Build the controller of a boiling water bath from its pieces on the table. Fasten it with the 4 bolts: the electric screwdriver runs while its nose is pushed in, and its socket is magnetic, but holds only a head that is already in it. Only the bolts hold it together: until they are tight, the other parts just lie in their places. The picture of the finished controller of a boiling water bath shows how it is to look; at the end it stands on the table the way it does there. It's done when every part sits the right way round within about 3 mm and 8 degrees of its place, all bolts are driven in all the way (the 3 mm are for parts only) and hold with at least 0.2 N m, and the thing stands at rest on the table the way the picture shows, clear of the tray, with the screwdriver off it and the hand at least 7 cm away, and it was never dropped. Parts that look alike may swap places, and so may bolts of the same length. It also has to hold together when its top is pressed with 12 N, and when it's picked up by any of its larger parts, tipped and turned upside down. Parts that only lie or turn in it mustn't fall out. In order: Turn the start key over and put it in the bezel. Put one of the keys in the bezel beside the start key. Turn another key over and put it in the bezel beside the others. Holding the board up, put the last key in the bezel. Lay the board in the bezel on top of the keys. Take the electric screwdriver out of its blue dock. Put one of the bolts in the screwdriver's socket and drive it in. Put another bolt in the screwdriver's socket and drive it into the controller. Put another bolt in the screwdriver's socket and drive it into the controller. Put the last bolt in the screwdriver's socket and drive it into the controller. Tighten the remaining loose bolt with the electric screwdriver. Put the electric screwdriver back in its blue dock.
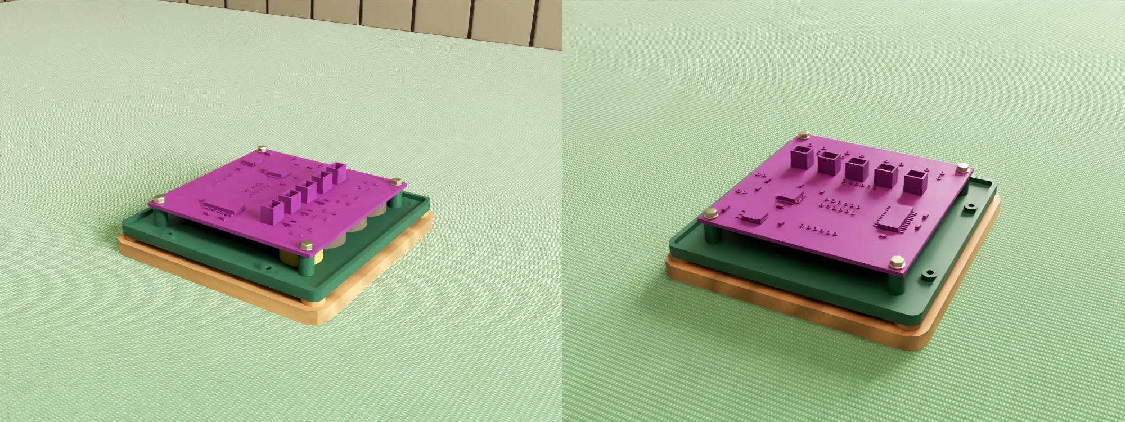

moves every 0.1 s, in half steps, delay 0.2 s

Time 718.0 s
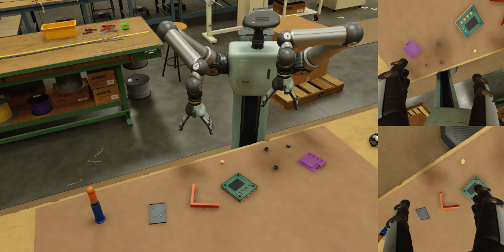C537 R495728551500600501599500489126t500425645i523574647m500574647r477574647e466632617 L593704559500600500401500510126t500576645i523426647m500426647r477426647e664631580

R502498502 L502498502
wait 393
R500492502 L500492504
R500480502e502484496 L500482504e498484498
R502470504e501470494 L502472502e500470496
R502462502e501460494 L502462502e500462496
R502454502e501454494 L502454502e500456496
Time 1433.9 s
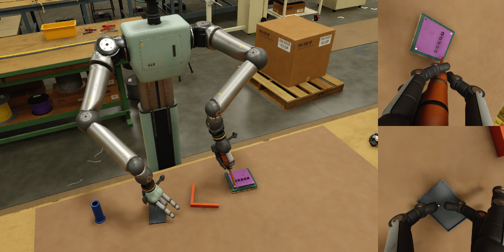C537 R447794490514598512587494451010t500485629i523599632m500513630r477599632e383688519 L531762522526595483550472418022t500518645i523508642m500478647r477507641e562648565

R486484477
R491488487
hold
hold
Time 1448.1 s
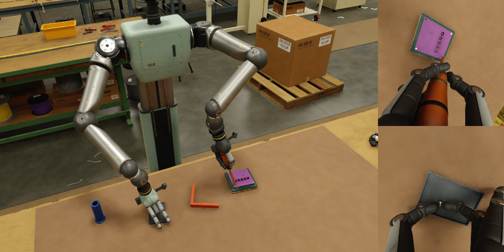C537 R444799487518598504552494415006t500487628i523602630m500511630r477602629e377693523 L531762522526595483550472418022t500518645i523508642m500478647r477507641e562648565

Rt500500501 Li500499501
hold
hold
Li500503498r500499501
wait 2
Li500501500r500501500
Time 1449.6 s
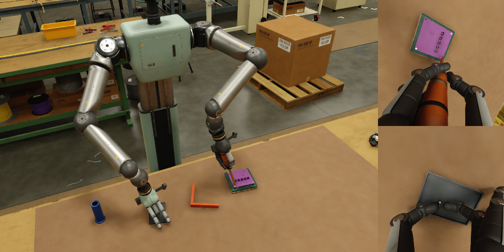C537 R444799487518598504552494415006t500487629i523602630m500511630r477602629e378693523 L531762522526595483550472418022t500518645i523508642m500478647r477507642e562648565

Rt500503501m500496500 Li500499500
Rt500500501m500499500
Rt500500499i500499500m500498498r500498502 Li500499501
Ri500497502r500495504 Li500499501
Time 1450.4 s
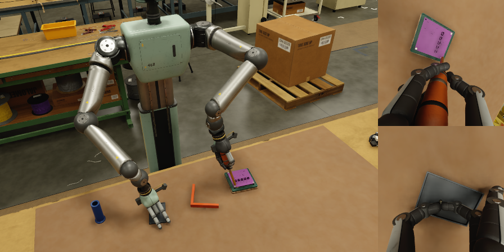C537 R444800487518598504552494415000t500491627i523597634m500507630r477599632e378693523 L531762522526595483550472418022t500518645i523507643m500478647r477507642e562648565

R498490502t500505497i500496503m500489494r500493504
R500482502t500506496i500495503m500489493r500493504 Li500499500r500501499
R500476502t500507496i500493504r500495503 Lt500480491i500499501
R498474502i500493504m500489493r500493504
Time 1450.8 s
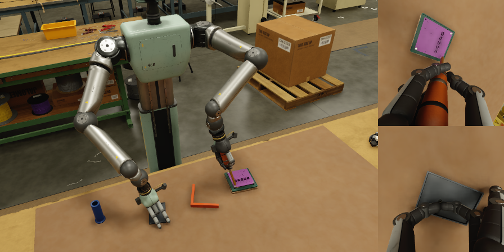C537 R444799487518598504552494415000t500491628i523595636m500506630r477592638e377693523 L531762522526595483550472418022t500518645i523509641m500478647r477507642e562648565

R498476502i500493504r500493504
Ri500493504r500494503 Lr500499500
R500496504i500493504r500495502
Ri500493503
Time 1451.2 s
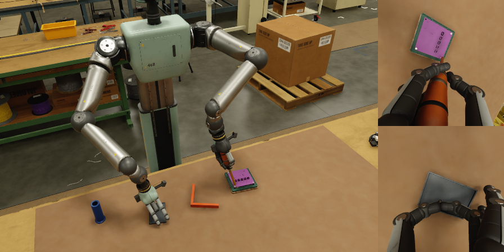C537 R443794487518598503552494415000t500492628i523587640m500506630r477583643e375691523 L531762522526595483550472418022t500518645i523508642m500478647r477507641e562648565

hold
R500498502
Li500499500
hold
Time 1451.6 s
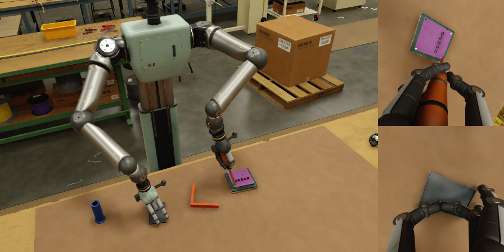C537 R443794487518598504552494415000t500492628i523578645m500506630r477578645e375691523 L531762522526595483550472418022t500518645i523508642m500478647r477507641e562648565

hold
Li500499501
hold
Lt500481492i500502499
Li500503498
hold
Li500501499
hold
Li500499501
Rm500489494 Lt500480491
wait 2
Rt500507495
Rm500490493
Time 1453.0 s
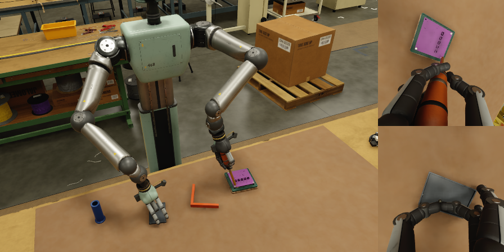C537 R443794487518598504552494415000t500491629i523578645m500505631r477578645e375691523 L531762522526595483550472418022t500518645i523508642m500478647r477507641e562648565

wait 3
Li500499500
hold
Li500499501r500499501
hold
Li500503499
Lt500481492i500503498
Lr500501500
Li500500499
Lt500480491i500499500
Li500499501
Li500499501
hold
hold
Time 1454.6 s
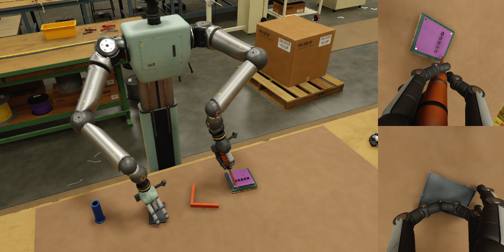C537 R443794487518598504552494415000t500491629i523578645m500505630r477578645e375691523 L531762522526595483550472418022t500518645i523508642m500478647r477507642e562648565

hold
Rm500490494
hold
Li500499501r500501499
hold
hold
hold
Lr500499500
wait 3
Li500499500
hold
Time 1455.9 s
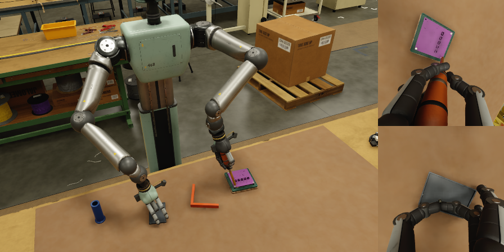C537 R443794487518598504552494415000t500491629i523578645m500505631r477578645e375691523 L531762522526595483550472418022t500518645i523507643m500478647r477507641e562648565

hold
Li500503498
Lr500499501
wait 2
Li500500501r500501499
R500494502 L500492502
R500478502 L500478502i500499500
R503460506498502500500 L500460504500504502500i500500499r500500501
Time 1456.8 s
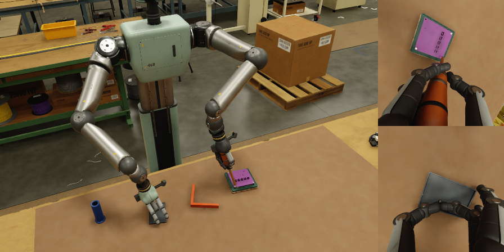C537 R443794487518598504552494415000t500491629i523578645m500505631r477578645e375691523 L531762522526595484550472418022t500518645i523509642m500478647r477507641e562648565

R510442515497504494500 L502440504503512506500
R515436525499510486500 L498424504507520507500i500499500
R520450536499520468500 L478416504509528509500i500499501
R525468542497528452500 L454422503509532511500r500501499
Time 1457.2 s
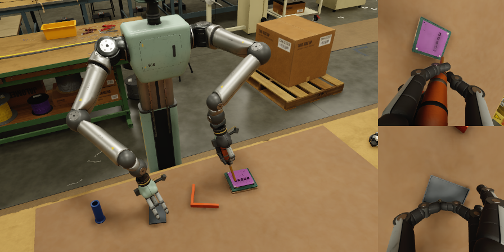C537 R445784489521598502550491414000t500491629i523578645m500505631r477578645e371689522 L531752522523596483545475415022t500518645i523508641m500478647r477507642e565643567

R525480546498532444500e405512571 L428444500511532511500e480466486
R529484549500532440500 L411468497511530509500i500502499r500500499
R532486551503530437500 L405478496511528507500r500499500
R534486553505528437500t500507494 L405478498511528507500
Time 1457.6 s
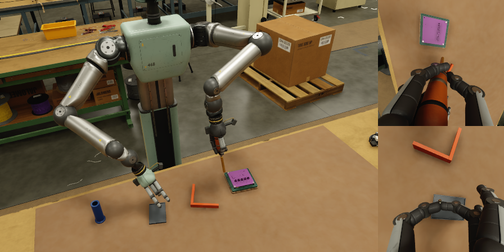C537 R451778498552585493525477406000t500491629i523578645m500505630r477578645e353690533 L519738522512598487526484405022t500518645i523508642m500478647r477507641e566633569

R536486550508526439500 L410478502511528507500
R536488556509524437500 L406476504511528509500e440488464
R536488556511520436500m500491494 L408476502513526507500i500499500
R534488555511518436500e521556562 L409478500513526505500
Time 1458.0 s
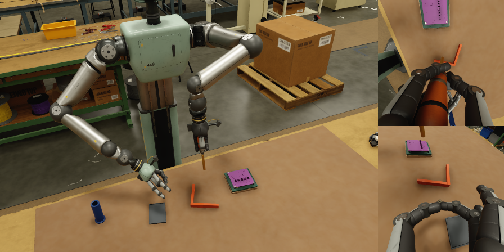C537 R459774507579559485498477403000t500492628i523578645m500505630r477578645e342695549 L501734522505600492508492401022t500518645i523509641m500478647r477507641e555632560

R531492549512514442500 L411482499511528505500
R527494541509510451500t500507495 L416484501511526505500
R522496532506506463500 L426492502511524505500
R512498521504502477500 L442500502508518503500
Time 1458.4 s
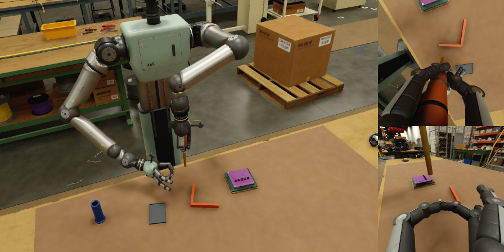C537 R466771518595521477478492403000t500492628i523578645m500505630r477578645e344706563 L480730522501600501487501401022t500518645i523508641m500478647r477507641e540629553

R507498511503502490500 L468512501504510502500
L490518501i500500501
L500512504i500502499
L502502504
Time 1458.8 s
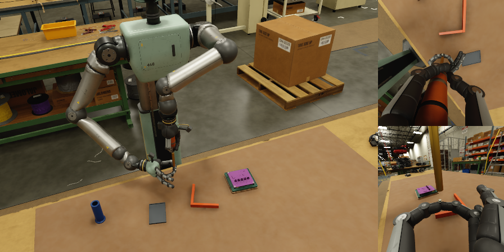C537 R469770522597503474474501403000t500492628i523578645m500505630r477578645e349712569 L467732521499600507474507404022t500518645i523508641m500478647r477507641e528631549

hold
Li500501500
hold
Li500500501
hold
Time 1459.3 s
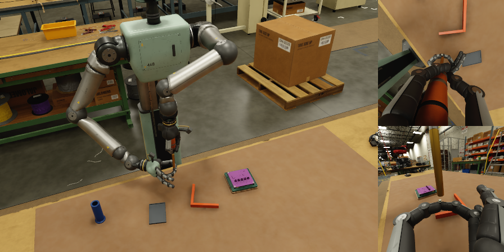C537 R469770522597503474474501403000t500492628i523578645m500505630r477578645e349712569 L467733522499600507474507404022t500518645i523509641m500478647r477507641e528632548

Li500500499
Li500501499
hold
Li500499500
hold
hold
Rm500491495
hold
Lr500499501
hold
Li500500501
hold
Lr500501500
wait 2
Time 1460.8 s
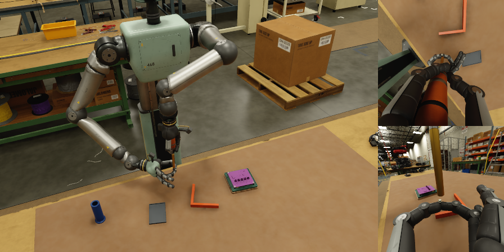C537 R469770522597504474474501403000t500492628i523578645m500505630r477578645e349712569 L467733521499600507474507404022t500518645i523508642m500478647r477506642e528632548

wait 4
L504500504
L508504503
L510508503t500481492
L510510503
L506508503
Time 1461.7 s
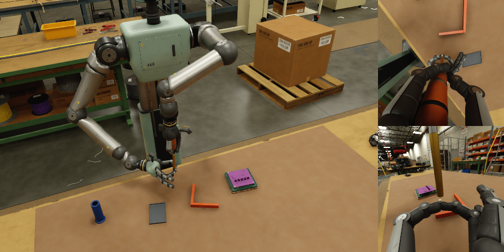C537 R469770522597504474474501403000t500492628i523578645m500505630r477578645e349712569 L468734522499600507474507404022t500518645i523508642m500478647r477507642e528632548

L502506504
L501502506
L501500506
hold
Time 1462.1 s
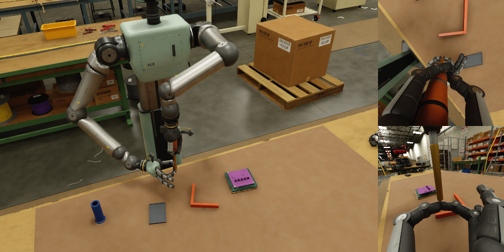C537 R469770522597504474474501403000t500492628i523578645m500505630r477578645e349712569 L469736522499600507474507404022t500518645i523508642m500478647r477507642e529634548

hold
Li500499500
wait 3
Li500502499
L502498502
hold
Lr500500499
L502498504
hold
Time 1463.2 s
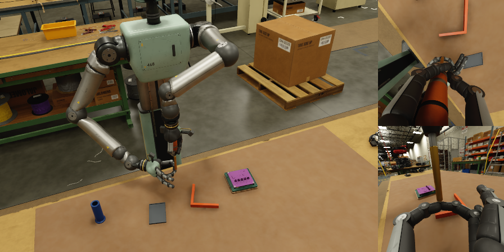C537 R469770522597504474474501403000t500492628i523578645m500505630r477578645e349712569 L469737522499600507474507404022t500518645i523508642m500478647r477507642e529634548

L501498506
Li500499500
L498498504
L498500502
L500500500i500502499r500500501
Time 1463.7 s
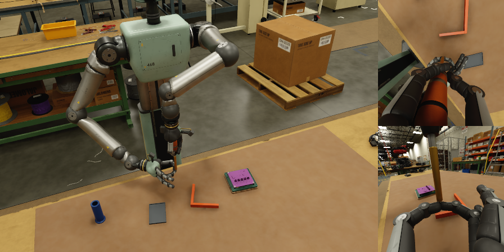C537 R469770522597504474474501403000t500492628i523578645m500505630r477578645e349712569 L469737522499600507474507404022t500518645i523508642m500478647r477507641e529634548

L502498500
hold
L504498504i500501500
L504498504500496500500r500500499
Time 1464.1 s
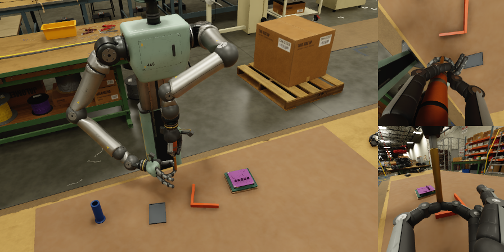C537 R469770522597504474474501403000t500492628i523578645m500505630r477578645e349712569 L469737522499600507474507404022t500518645i523509641m500478647r477506642e529635548

L502498504500484500500
L500498504500470500500
L500498504500462500500
L500498504500462500500i500499500
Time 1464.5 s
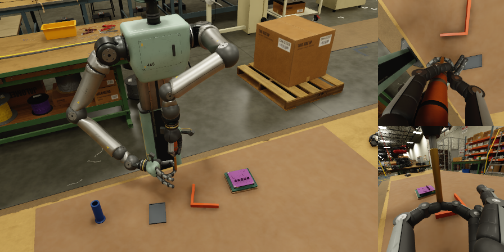C537 R469770522597504474474501403000t500492628i523578645m500505630r477578645e349712569 L469737522498600507482507402022t500518645i523509641m500478647r477507641e529635548

Rm500492495 L503498506500462500500r500500501
Rt500506496i500502500m500494497r500501500 L503498506500462500500
Ri500503499r500502499 L502498504500460500500
Ri500503499r500503499 L500498504500462500500
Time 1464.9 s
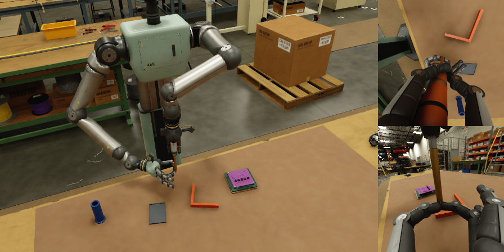C537 R469770522597504474474501403000t500492628i523578645m500505630r477578645e349712569 L469737522497600506511507401022t500518645i523509641m500478647r477506642e532638549

Ri500502499 L502498504500462500500r500500499
Rt500506495m500493496 L502498504500466500500
Rt500507495m500492495 L502498504500490500500
Ri500499500m500491495r500498501 L500498504500510500500
